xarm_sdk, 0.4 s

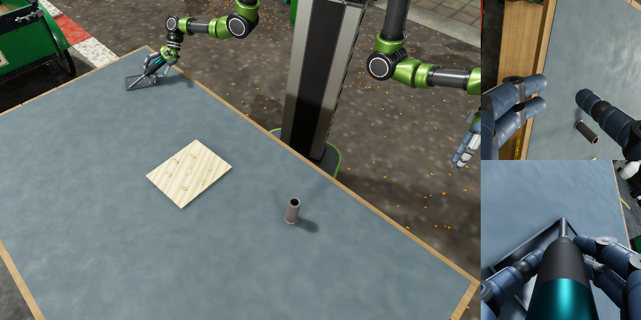R 242 -675 58, 75 -49 -44, -7 -73 68, 21, tips 0 -20 145, 12 19 146, -12 17 146. L 400 541 258, 54 -8 -84, 82 -16 55, 26, tips 0 22 146, 12 -21 147, -12 -21 147. Base. Camera 1194 251 992, -56 -28 -78, -44 90 0
right.set_servo_cartesian([241.7, -674.7, 58.2, 122.9, -35.6, 36.5])
right.set_gripper_position(139)
right.move_thumb(0.0, -19.9, 144.7)
right.move_index(11.5, 18.8, 145.8)
right.move_middle(-11.5, 16.8, 146.0)
left.set_servo_cartesian([400.3, 540.9, 257.6, 146.8, -1.1, 80.0])
left.set_gripper_position(174)
left.move_thumb(0.0, 22.1, 145.7)
left.move_index(11.5, -20.9, 146.8)
left.move_middle(-11.5, -20.7, 146.7)
base.move(0.0, 0.0, 0.0)

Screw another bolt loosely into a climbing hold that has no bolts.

right.set_servo_cartesian([251.2, -664.4, 86.9, 131.5, -35.9, 25.6])
right.set_gripper_position(38)
right.move_thumb(0.0, 0.5, 136.7)
right.move_index(11.5, 0.9, 137.9)
right.move_middle(-11.5, 0.0, 139.0)
left.set_servo_cartesian([400.0, 541.2, 257.6, 146.8, -1.0, 80.0])
left.set_gripper_position(175)
left.move_thumb(0.0, 22.2, 145.6)
left.move_index(11.5, -20.2, 146.8)
left.move_middle(-11.5, -20.7, 146.6)
base.move(0.0, -0.1, 0.0)
